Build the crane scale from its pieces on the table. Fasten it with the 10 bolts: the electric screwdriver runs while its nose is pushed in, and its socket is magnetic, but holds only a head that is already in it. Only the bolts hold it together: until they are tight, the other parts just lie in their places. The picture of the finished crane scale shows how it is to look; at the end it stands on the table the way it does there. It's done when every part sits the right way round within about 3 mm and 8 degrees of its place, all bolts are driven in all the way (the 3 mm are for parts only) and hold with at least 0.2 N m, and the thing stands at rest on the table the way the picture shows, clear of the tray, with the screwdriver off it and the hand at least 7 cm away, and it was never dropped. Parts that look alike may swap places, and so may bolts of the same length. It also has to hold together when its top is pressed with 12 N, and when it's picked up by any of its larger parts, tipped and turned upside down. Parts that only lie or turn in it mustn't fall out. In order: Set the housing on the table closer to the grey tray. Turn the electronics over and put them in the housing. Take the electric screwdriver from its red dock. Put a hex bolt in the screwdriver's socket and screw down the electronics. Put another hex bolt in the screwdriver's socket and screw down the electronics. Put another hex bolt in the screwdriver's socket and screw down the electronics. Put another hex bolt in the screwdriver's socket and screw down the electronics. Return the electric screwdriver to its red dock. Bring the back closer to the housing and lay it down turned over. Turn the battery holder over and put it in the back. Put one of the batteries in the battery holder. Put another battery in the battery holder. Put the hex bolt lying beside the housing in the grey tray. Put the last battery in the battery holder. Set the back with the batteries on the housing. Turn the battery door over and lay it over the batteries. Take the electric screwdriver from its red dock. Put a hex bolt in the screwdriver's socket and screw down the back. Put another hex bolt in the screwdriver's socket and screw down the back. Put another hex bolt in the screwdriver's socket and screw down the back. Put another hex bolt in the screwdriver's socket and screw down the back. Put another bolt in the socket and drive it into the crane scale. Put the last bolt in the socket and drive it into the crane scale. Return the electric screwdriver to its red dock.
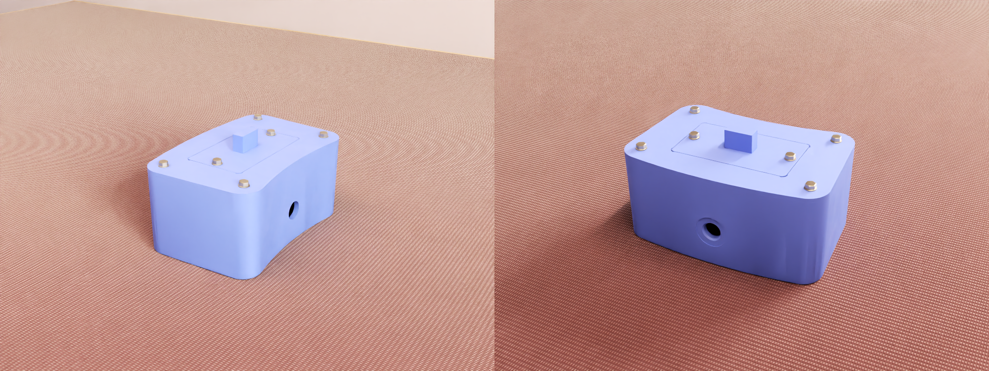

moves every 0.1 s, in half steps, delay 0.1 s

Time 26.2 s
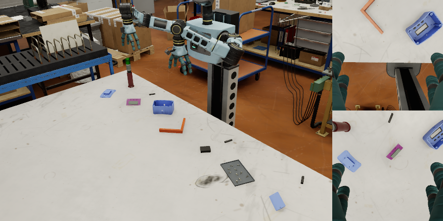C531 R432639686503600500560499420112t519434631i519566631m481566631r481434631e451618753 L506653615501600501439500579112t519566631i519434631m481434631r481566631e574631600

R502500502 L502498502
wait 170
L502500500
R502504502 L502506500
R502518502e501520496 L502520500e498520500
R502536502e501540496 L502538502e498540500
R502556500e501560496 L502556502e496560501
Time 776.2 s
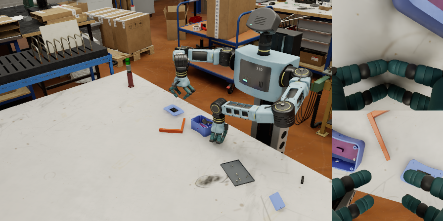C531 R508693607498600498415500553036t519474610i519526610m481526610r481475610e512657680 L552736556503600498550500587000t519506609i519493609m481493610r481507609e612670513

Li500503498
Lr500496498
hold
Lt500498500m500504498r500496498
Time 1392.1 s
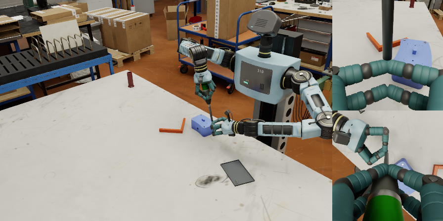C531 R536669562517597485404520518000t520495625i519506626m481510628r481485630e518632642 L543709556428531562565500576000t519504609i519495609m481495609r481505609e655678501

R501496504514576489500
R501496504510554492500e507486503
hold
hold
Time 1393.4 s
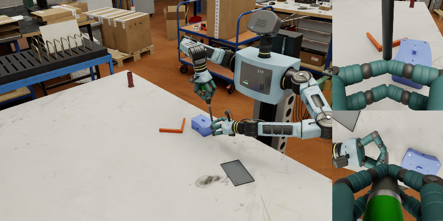C531 R537669562517597485427523564000t520495625i519506626m481510628r481485630e519630644 L543709556428531562565500576000t519504609i519495609m481495609r481505609e655678501

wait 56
Lt500496497i500505496m500506495r500494495
Lt500499499i500501499m500501499r500499499
Lt500502500i500498500m500498500r500502500
Lt500504500i500496500m500496500r500504500
Lt500508500i500493500m500494500r500506500
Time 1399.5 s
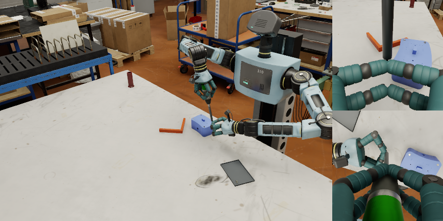C531 R537669562517597485427523564000t520496625i519506626m481510628r481485630e519630644 L543709556428531562565500576000t519505609i519494609m481493610r481507610e655678501

Lt500506500i500495500
Lm500497499
hold
hold
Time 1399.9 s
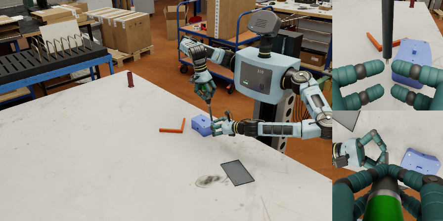C531 R537669562517597485427522564000t520496625i519506626m481510628r481485630e519630644 L543709556428531562565500576007t519512609i519488609m481488609r481512610e655678501

hold
R501494504 L500498508500504500500
R500490510502500502500 L500492520500512500500
R502492521505500507500 L497488536500522500500t500510500i500490500m500491500r500509499
R504510542512500512500 L494486550500532502500t500519506i500481506m500481506r500519505
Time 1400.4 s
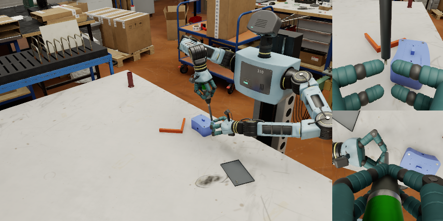C531 R537668562517598486427522564000t520496625i519506626m481510628r481485630e519629644 L543708557430531564568499574008t519512609i519488609m481488609r481512610e654679501

R508532563517500520500 L491488559500532502500t500521509i500478509m500478509r500522508
R511548582522500523500 L491494566500524500500e453524511
R513556582522500523500 L493500566
R512556565517500518500 L494506560
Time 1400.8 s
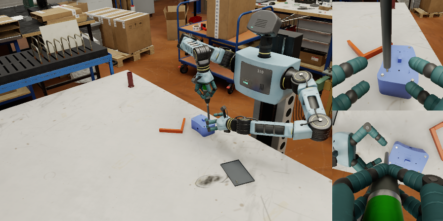C531 R537674572506600495425508566000t520496625i519506626m481510628r481485630e519628648 L541707566441531575578500562050t519534617i519467617m481467617r481533617e647681502

R510548543 L497506548t500501500r500501501
R506532522505498505500 L498504530
hold
hold
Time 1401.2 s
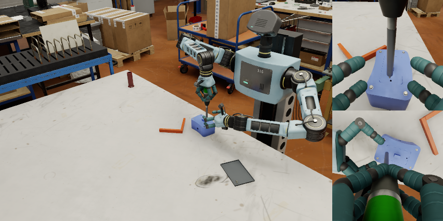C531 R539681579500600500425500566000t520496625i519506626m481510628r481485630e517629651 L541708573442531575579499561054t519535618i519465618m481465618r481535618e643683503

hold
hold
hold
hold
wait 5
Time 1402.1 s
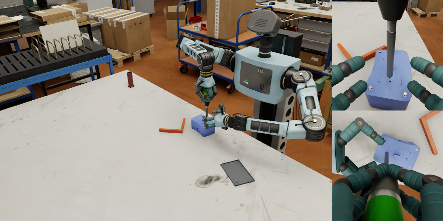C531 R539682579500600501424499566000t520496625i519506626m481510628r481485630e517629651 L541708574442531575579499561054t519535618i519465618m481465618r481535618e643683503

hold
hold
hold
hold
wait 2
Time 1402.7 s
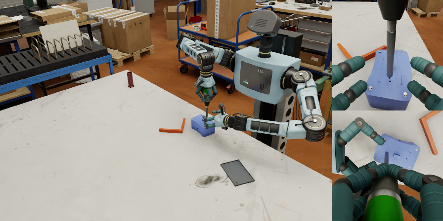C531 R539682579500600501424499566000t520496625i519506626m481510628r481485630e517629651 L541708574442531575579499561054t519535618i519465618m481465618r481535618e643683503

hold
hold
hold
hold
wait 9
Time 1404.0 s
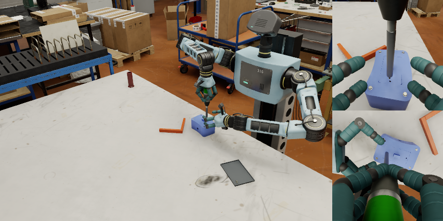C531 R539682579500600501424499566000t520496625i519506626m481510628r481485630e517629651 L541708574442531575579499561054t519535618i519465618m481465618r481535618e643683503

hold
hold
hold
hold
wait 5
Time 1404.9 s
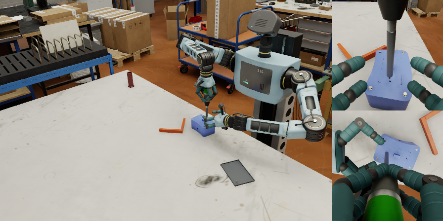C531 R539682579500600501424499566000t520496625i519506626m481510628r481485630e517629651 L541708574442531575579499561054t519535618i519465618m481465618r481535618e643683503

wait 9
R504500501
R504506501
R504508501
R504508501
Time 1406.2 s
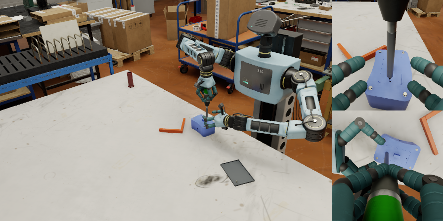C531 R539682579500600501424499566000t520496625i519506626m481510628r481485630e517629651 L541708574442531575579499561054t519535618i519465618m481465618r481535618e643683503

R504506501
R504504501
R502504500
R502504500
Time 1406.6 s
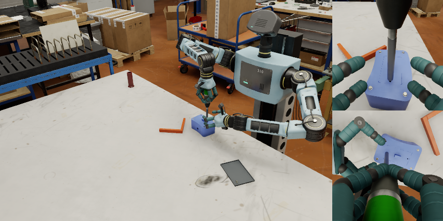C531 R539684579500600501425499566000t520496625i519506626m481510628r481485630e517630651 L541708574442531575579499561054t519535618i519465618m481465618r481535618e643683503

R502504500
R502504502
hold
R502498502
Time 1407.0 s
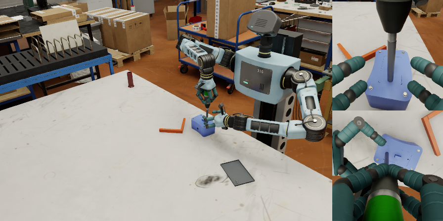C531 R539684579500600501425499566000t520496625i519506626m481510628r481485630e517630651 L541708574442531575579499561054t519535618i519465618m481465618r481535618e643683503

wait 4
R502498500
hold
hold
R502504500
R502510502
R502516502
R500518502
